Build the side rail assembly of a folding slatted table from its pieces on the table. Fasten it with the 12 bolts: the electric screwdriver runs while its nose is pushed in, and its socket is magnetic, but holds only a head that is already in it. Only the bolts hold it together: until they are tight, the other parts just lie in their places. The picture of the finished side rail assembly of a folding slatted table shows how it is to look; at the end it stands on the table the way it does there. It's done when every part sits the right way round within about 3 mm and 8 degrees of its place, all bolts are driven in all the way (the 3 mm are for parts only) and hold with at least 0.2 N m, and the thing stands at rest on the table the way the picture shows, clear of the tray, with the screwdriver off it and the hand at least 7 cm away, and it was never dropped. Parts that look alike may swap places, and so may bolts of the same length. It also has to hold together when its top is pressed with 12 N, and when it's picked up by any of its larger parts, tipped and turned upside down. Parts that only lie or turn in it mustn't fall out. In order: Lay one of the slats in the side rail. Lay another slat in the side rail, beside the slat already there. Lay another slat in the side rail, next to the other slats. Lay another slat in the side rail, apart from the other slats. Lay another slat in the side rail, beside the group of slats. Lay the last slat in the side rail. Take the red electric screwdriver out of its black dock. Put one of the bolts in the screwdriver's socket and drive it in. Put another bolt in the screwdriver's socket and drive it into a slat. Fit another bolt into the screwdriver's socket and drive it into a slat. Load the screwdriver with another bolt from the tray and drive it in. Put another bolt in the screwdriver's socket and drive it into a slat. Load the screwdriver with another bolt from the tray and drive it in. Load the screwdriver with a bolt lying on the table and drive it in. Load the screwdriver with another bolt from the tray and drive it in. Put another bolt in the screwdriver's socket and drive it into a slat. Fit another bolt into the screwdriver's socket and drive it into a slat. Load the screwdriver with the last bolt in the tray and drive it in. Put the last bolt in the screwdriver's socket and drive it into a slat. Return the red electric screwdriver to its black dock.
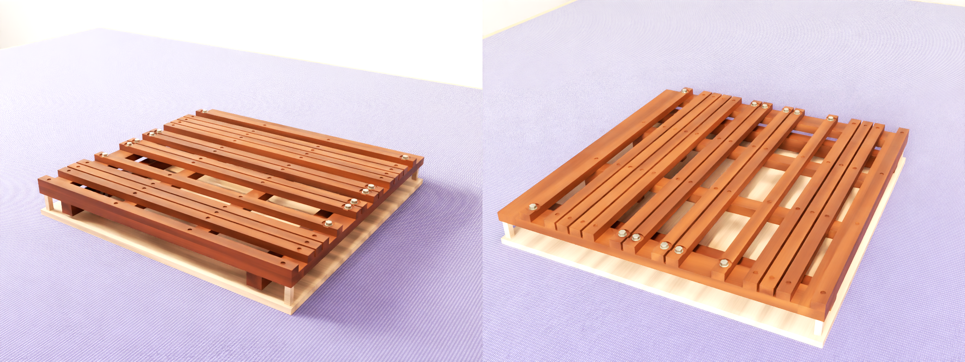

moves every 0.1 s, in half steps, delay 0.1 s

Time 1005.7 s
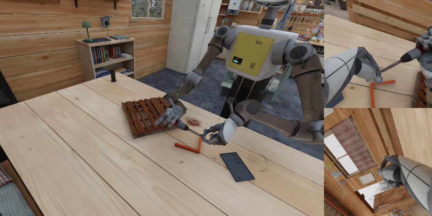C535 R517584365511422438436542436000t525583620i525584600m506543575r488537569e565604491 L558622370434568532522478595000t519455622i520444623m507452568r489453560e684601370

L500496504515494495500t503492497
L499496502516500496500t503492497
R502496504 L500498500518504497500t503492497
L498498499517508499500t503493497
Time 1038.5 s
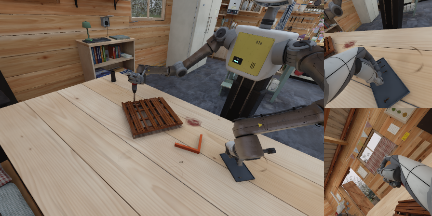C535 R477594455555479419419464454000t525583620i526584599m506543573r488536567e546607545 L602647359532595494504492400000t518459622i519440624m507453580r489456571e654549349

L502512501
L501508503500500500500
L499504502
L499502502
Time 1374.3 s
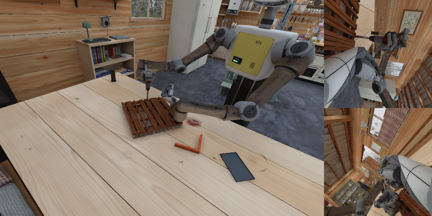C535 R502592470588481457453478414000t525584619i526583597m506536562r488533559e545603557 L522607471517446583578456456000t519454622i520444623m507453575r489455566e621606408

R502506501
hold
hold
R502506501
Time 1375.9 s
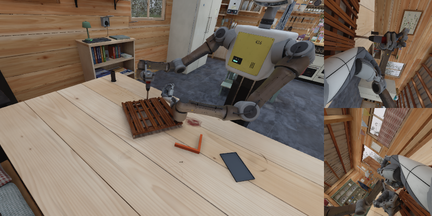C535 R502592470588481457453478414000t525584619i526583597m506536562r488533559e545603556 L522607471517447583578455456000t519454622i520444623m507453575r489455566e621606408

hold
hold
R502506501
hold
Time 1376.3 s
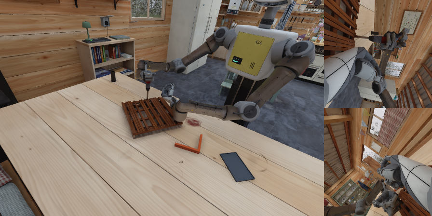C535 R502592470588481457453478414000t525584619i526583597m506536562r488533559e545603556 L522607471517447583578455456000t519454622i520444623m507453575r489455566e621606408

hold
hold
hold
R502506501
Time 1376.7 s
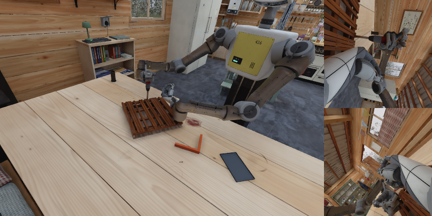C535 R502592470588481457453478414000t525584619i526583597m506536562r488533559e545603556 L522607471517447583578455456000t519454622i520444623m507453575r489455566e621606408

hold
hold
R503506499
hold
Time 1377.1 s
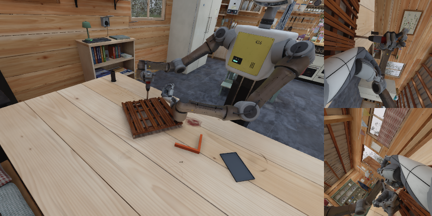C535 R502593470588481457453478414000t525584619i526583597m506536562r488533559e545603556 L522607471517447583578455456000t519454622i520444623m507453575r489455566e621606408

hold
hold
hold
R502506501
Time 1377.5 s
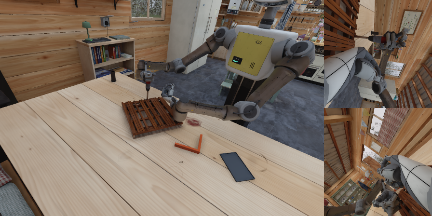C535 R502593470588481457453478414000t525584619i526583597m506536562r488533559e545603556 L522607471517447583578455456000t519454622i520444623m507453575r489455566e621606408

hold
Rr499503497
hold
hold
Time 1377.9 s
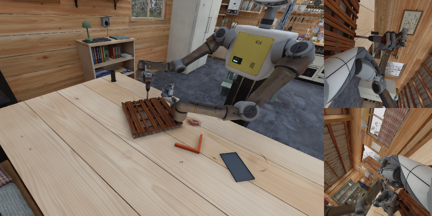C535 R502593470588481457453478414000t525584619i526583597m506536562r488532559e545603556 L522607471517447583578455456000t519454622i520444623m507453575r489455566e621606408

hold
R503508502
hold
hold
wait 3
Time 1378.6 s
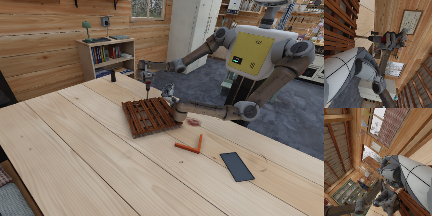C535 R502593470588482457453478414000t525584619i526583597m506536562r488532559e545603556 L522607471517447583578455456000t519454622i520444623m507453575r489455566e621606408

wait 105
R503506499 L504498498
R502502501 L513496482499500502500
R502496501 L525494462496500502500
R503490499 L536490440490502506500
R503488499 L543486428482504510500e532486431
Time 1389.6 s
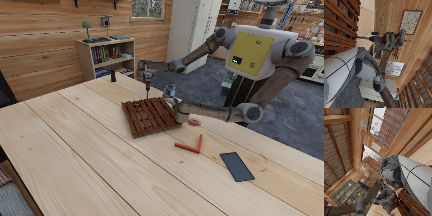C535 R502592470588481457453478414000t525584619i526583597m506536562r488532559e545603557 L527606464518450585578455457000t519454622i520444623m507453575r489455566e626606402

R502490501 L548482424476504513500
R503488499 L550480425469504517500
R506488501500498500500 L549480429466506517500
R508492502500494500500 L548482428465506516500
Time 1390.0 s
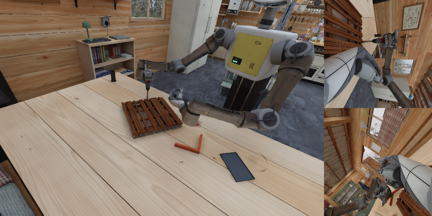C535 R502590470588479457453479414000t525584619i526583597m506536562r488532559e545603557 L536604448524471593582455465000t519454622i520444623m507453575r489455566e634601385

R505496503500492500500 L545484429465506516500
R503496502500492500500 L542484430466506517500e529452440
R502494501501498503500 L544484431466506517500
R503492499501504503500 L546482432466506517500
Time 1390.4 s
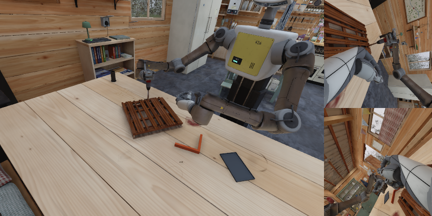C535 R502590471590478461457479412000t525584619i526583597m506536562r488532559e544602556 L544602435529496596586456472000t519454622i520444623m507453575r489455566e640594375

R504490498501508503500 L547482433466506517500
R504488498501508503500 L546480432466506517500
R504484498500506500500 L546482432465506516500
R503478499500504500500 L545484433465506516500
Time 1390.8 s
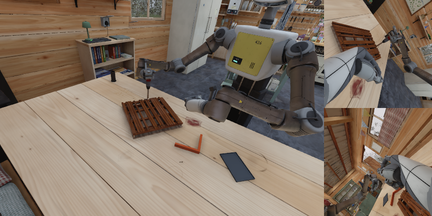C535 R502588470588479456452479415000t525584619i526583597m506536562r488532559e545603558 L555600419531527591590461481000t519454622i520444623m507453575r489455566e652582362

R503476499501508503500 L546482434467506515500
R503480502501514503500 L548482435467506515500
R504484505500520500500 L548482435465506516500
R504484505500524500500 L545482436465506516500
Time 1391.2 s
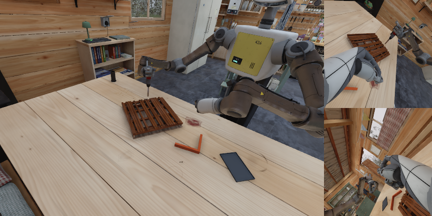C535 R502584470583479449445479419000t525584619i526583597m506536562r488532559e548605563 L565598404529552580594468487000t519454622i520444623m507453575r489455566e662574354

R502484504500526500500e524512533 L546482434466506517500
R500486504499526502500 L546484434467506515500
R501488505499526502500 L548486435466506514500e549456480
R502488504500526500500 L547486437466506514500
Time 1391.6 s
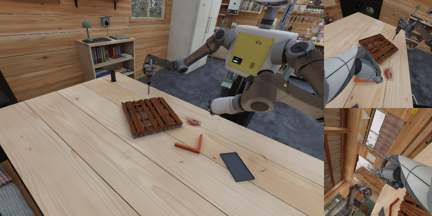C535 R501582470572480434431478431000t525584619i526583597m506536562r488532559e554608570 L574595389524574563597476490000t519454622i520444623m507453575r489455566e674565350

R502486504500526500500 L548486440465506516500
R501486505500526500500 L548486440466506517500
R500486504500526500500 L548486440467504515500
R501486503502526501500 L548488440466504514500
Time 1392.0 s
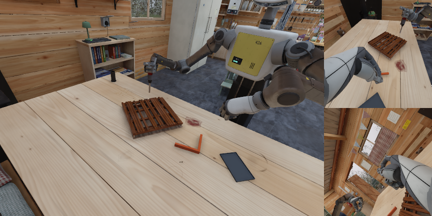C535 R500579471559479422419478445000t525584619i526583597m506536562r488532559e560610576 L583593375517590541599486492000t519454622i520444623m507453575r489455566e687557348

R502488501502524501500 L548488440465506516500
R502488504500524500500e517496526 L549488438465506516500
R502486504499526502500 L550488436467504515500
R502486504500526500500 L550488436468504514500
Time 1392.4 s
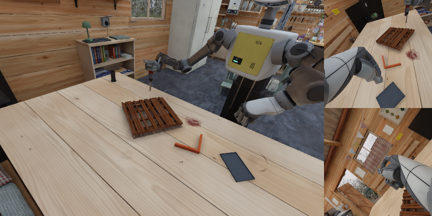C535 R500577471543480412411478461000t525584619i526583597m506536562r488532559e564610582 L593591360506598516599495491000t519454622i520444623m507453575r489455566e703549349

R502486501500526500500 L547490437474504512500
R501488503500524500500 L543490440480502509500
R499486502500520500500 L537492450488502504500
R499486502500516500500 L530492462
